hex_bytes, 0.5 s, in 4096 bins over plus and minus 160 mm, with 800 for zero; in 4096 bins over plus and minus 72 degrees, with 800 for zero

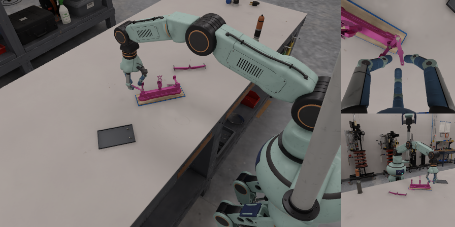R -171 750 897, 0 100 0, -97 0 -24, 31, tips 0 -24 147, 20 12 146, -20 12 146. Base. Camera 836, 0 73 69, 100 1 0

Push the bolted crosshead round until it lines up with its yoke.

7F37ED7FE7FF7FF82FC71800800800800800800800800800800800800
